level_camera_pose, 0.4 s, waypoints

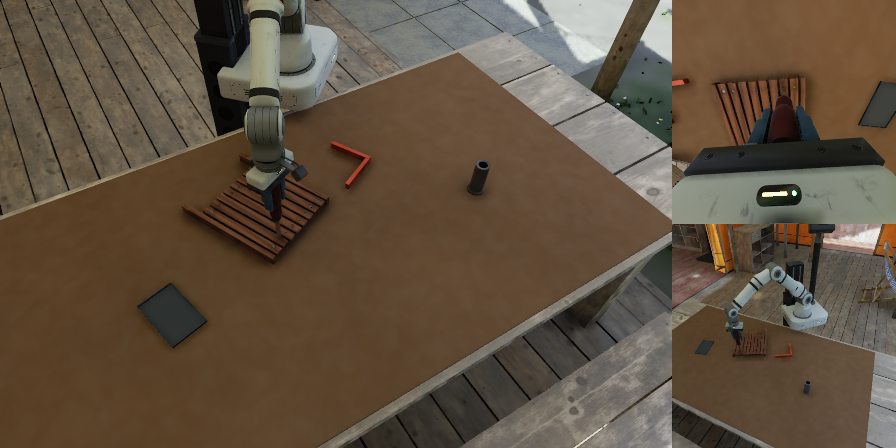R -137 903 788, 0 100 1, -55 1 -84, 34. Base. Camera 1849, 0 78 62, 100 -1 0
R466726447500600501445501416034 B500500500

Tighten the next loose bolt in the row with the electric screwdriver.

R466728447500600501445501416000
